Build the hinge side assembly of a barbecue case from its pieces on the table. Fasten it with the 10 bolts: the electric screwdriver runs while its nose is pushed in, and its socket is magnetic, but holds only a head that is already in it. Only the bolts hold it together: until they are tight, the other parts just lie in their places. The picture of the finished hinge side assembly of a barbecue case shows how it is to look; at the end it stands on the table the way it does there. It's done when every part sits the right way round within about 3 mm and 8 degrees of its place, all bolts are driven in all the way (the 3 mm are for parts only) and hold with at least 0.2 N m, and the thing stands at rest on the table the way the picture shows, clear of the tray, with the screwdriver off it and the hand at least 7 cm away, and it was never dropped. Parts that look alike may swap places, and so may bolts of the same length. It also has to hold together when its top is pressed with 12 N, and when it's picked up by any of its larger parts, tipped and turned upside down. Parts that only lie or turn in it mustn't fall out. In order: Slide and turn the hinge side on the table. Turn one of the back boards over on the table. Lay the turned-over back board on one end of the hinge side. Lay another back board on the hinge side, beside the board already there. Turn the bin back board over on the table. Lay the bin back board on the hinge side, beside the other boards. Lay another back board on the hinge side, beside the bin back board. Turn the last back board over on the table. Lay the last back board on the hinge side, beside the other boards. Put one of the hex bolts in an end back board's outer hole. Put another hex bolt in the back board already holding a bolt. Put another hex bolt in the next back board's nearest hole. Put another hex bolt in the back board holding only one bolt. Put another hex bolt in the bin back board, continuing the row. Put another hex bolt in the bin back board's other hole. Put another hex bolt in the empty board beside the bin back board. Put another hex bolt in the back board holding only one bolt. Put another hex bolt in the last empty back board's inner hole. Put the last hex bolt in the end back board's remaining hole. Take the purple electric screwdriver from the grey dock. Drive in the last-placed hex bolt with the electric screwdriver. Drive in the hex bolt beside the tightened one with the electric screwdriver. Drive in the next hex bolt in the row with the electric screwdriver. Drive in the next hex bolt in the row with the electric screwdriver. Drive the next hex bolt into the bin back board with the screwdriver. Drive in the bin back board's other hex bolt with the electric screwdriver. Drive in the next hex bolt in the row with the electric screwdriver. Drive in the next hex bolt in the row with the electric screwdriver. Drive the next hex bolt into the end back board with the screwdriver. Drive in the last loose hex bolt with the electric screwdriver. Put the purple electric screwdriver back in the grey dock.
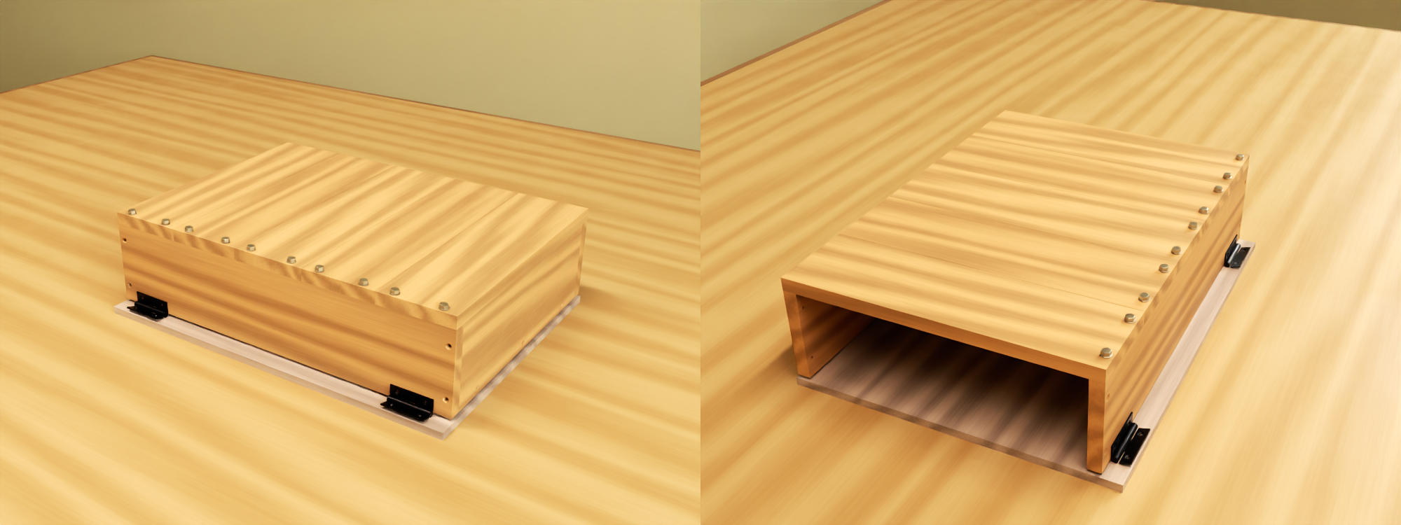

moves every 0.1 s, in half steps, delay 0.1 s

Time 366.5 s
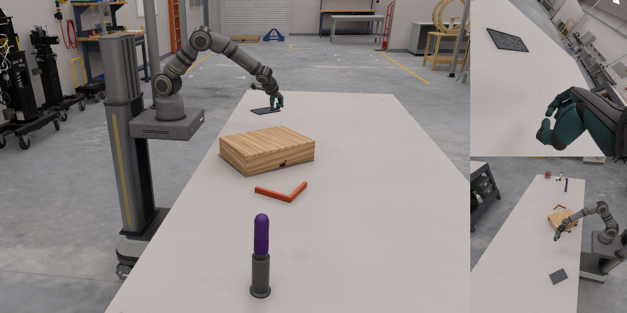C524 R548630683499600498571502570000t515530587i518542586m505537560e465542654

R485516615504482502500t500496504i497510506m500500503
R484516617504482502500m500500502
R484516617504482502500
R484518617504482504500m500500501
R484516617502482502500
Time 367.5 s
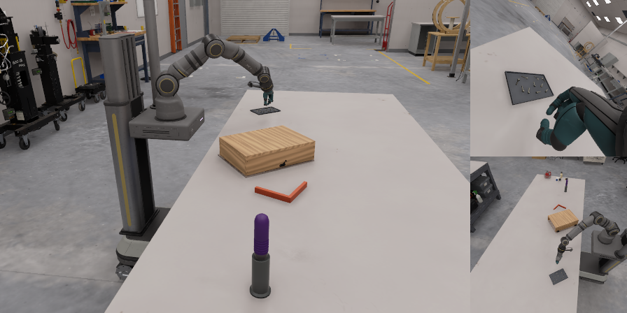C524 R541638736495600501548501588004t515527591i515551592m505536562e475552674

R485516613504484502500
R487518605502484502500
R488522593502486502500
R489528573502488502500
R493534548
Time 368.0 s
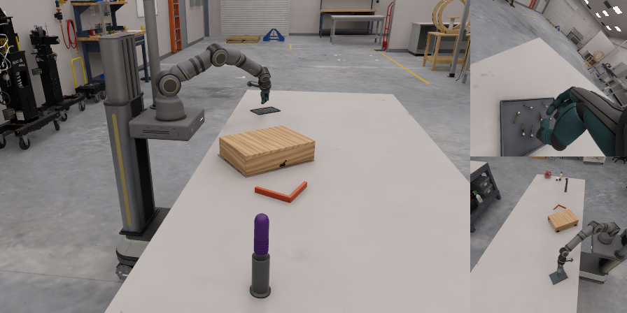C524 R538643761492600502537501593004t515527591i515551592m505536562e478564689

R496534526502496500500
R499524510
hold
hold
hold
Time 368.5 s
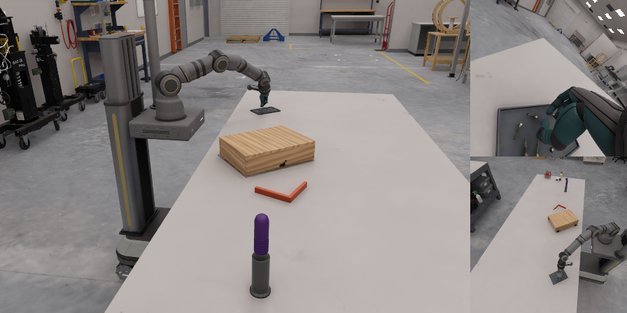C524 R537648766491600502534501594004t515527591i515551592m505536562e479572693

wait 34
R496500498502498500500t500501500i500499500
R488510501508490499500t500503499i500497499m500500499
R480518503512482497500t501505498i501495498m500500497
R478524505512482497500t500501500i500499500m500500501
R484520503508488497500i500501500m500500501
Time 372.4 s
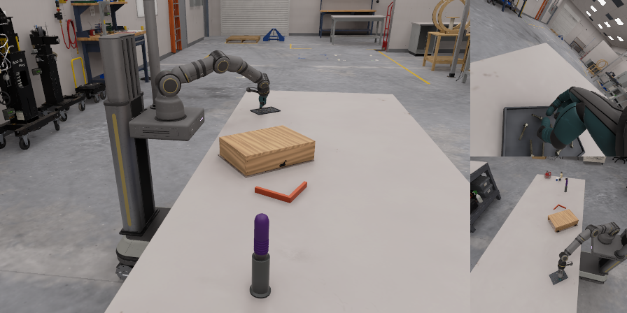C524 R535651766493600507528496596000t515531590i516548591m505536560e480573691

R492512501
hold
hold
R500500498
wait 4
R500500498
hold
hold
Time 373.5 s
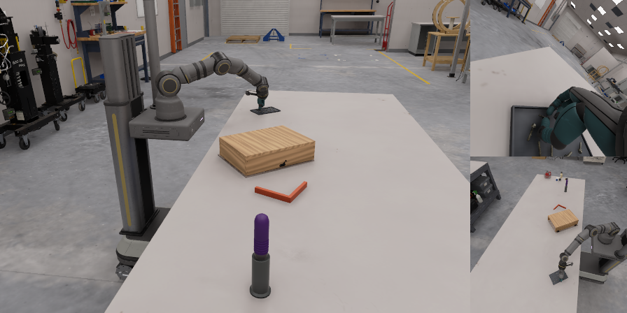C524 R534653767493599509524493597001t515529590i515550591m505536562e481574689

R500500498
R500502498t500501500i500499500
Rt500502499i500498499
Rt500504498i500497498m500500497
R498500500i500497499
hold
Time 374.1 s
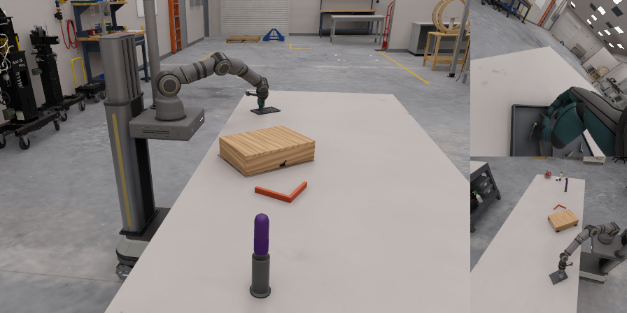C524 R534654767493599509524493597000t515532589i516548590m505536561e482575689

R500502498m500500497
R500502498t500502500i500499500
Ri500499500m500500497
Ri500499500m500500497
Ri500498500
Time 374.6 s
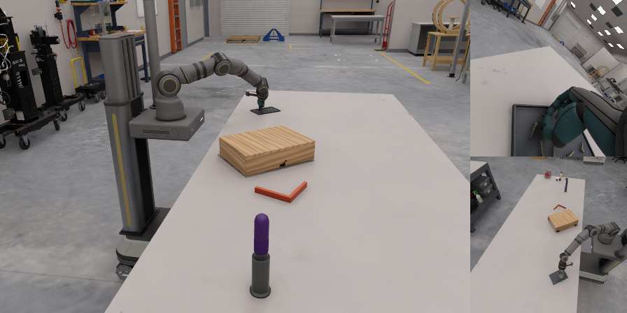C524 R534654767493599509524493597000t515534589i516546590m505536556e482575690

Rm500501498
Rt500502500
hold
hold
Ri500498499
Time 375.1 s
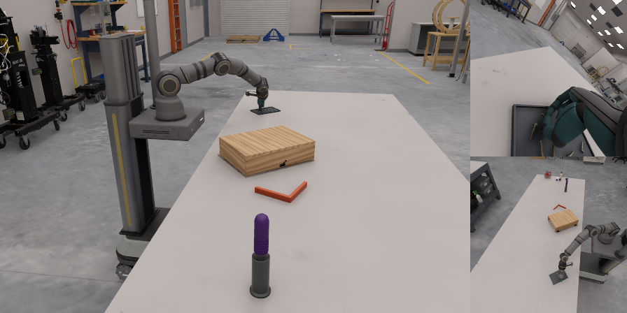C524 R534654767493599509524493597000t515534589i516545591m505537554e482575690

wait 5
Re509510487
R500500498
R500496498
R500492498
R500486498t501502499
R500480498
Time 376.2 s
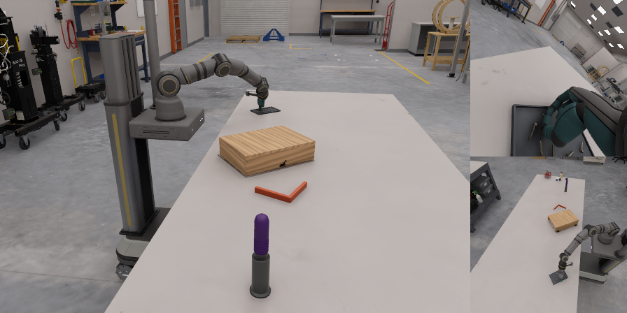C524 R534654767493599509524493597000t515534589i516545591m505537554e483575688

R500474498
R498474498t500502499
R498482498
R500490498
hold
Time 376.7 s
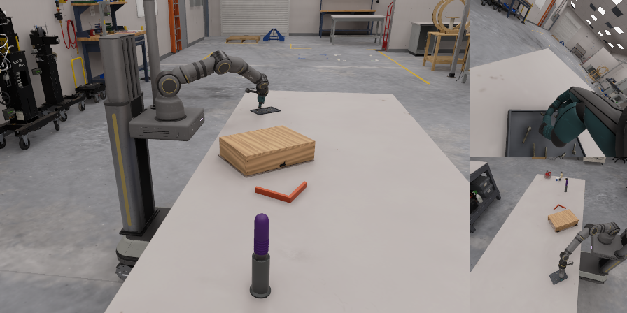C524 R534649767493599509524493597000t515534589i516545591m505537554e482572687

hold
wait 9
R500498498
R501494480498504500500
R505488454496508498500t500501500i500499500m500500501
R509484422494512496500
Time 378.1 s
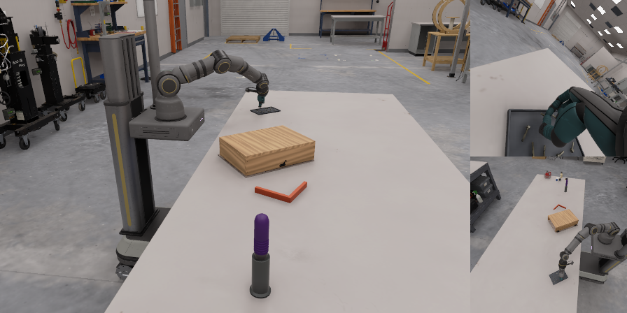C524 R534648765494599508526494596000t515534589i516545591m505537554e482572687

R512482403494516494500m500500502
R513482391493518491500
R513480385493520491500m500500502
R514480383490520493500
R514480383490520493500
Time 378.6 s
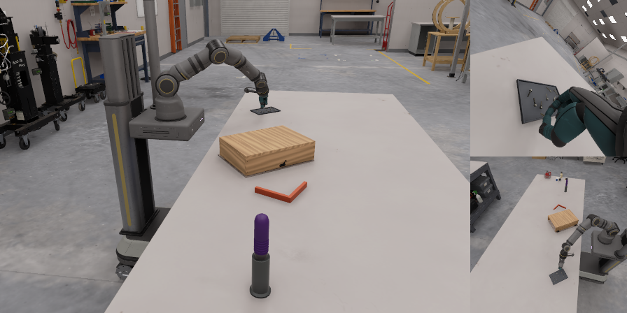C524 R537645743500600504538496592000t515534590i516546591m505537556e479559674

R514480383490520493500
R514478383490520493500
R514476383490520493500m500499501
R513478385492520493500
R513478385492520493500
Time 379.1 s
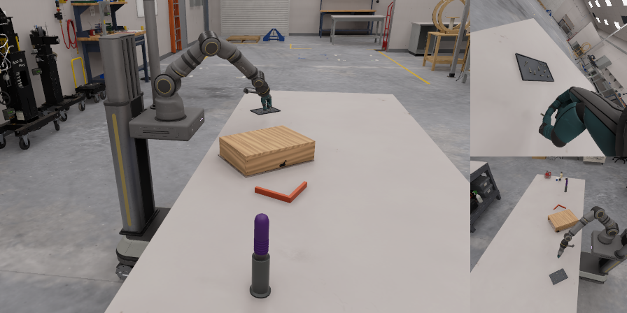C524 R540640716506600496552500585000t515534590i516546591m505537557e472548662

R514480383490520493500
R516478383491520491500
R516480383491520491500
R515480385493520491500
R513482385490520493500
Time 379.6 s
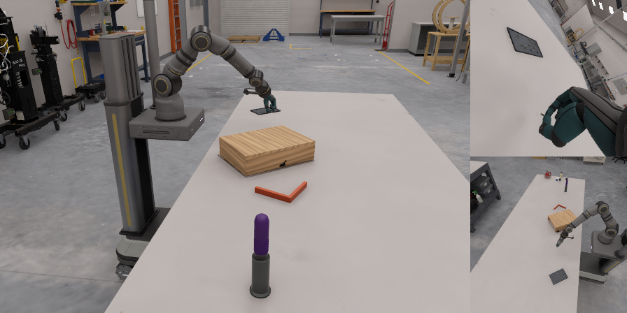C524 R543636690511599488565502576000t515534590i516546591m505536558e464542653

R511482385490520493500
R512480383490520493500
R514480383493520491500
R516480383493520491500
R515480385493520491500
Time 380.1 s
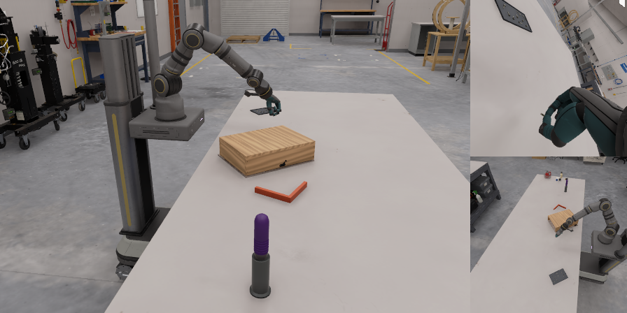C524 R546631663515597480576502565000t515534590i516546591m505536558e458539647

R513480387490520493500
R513482393490520493500
R512486401492518493500
R512492415494516494500
R511496427494514494500
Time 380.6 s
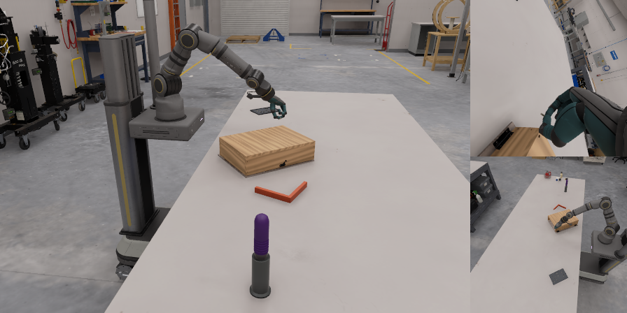C524 R549627639516595472585501552000t515534590i516546591m505536558e455539642

R507506450
R504518472
R501520488498502500500
hold
hold
